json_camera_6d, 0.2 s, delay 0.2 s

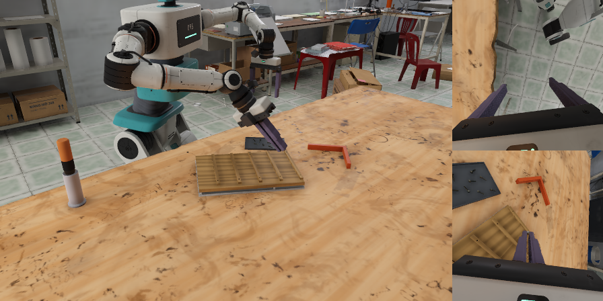R 171 -13 1108, 63 72 29, 59 -19 -78, 6. L 181 -272 1671, 1 89 46, -84 -24 49, 116. Base. Camera 580, 0 -89 -45
{"right": {"position": [0.171, -0.013, 1.108], "rotation": [0.509, -0.665, 0.547, 0.589, -0.194, -0.785], "gripper": 0.006}, "left": {"position": [0.181, -0.272, 1.671], "rotation": [-0.548, 0.387, -0.741, -0.836, -0.244, 0.491], "gripper": 0.116}, "base": [0.000, 0.000, 0.000]}

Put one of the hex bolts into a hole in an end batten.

{"right": {"position": [0.197, 0.016, 1.060], "rotation": [0.709, -0.706, 0.003, 0.264, 0.261, -0.928], "gripper": 0.000}, "left": {"position": [0.181, -0.272, 1.671], "rotation": [-0.548, 0.387, -0.741, -0.836, -0.245, 0.490], "gripper": 0.116}, "base": [0.000, 0.000, 0.000]}
